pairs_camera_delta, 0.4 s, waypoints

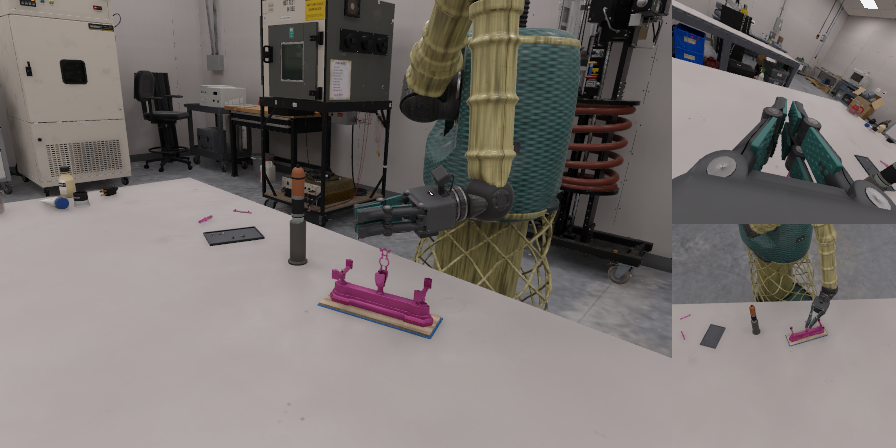R 50 -6 740, -96 18 -20, -26 -44 86, 6. Camera 429, 3 -95 -32

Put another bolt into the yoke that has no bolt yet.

position x=+94 y=+56 z=+19 rotation rx=-7.1 ry=+21.1 rz=+11.5 grip=-6
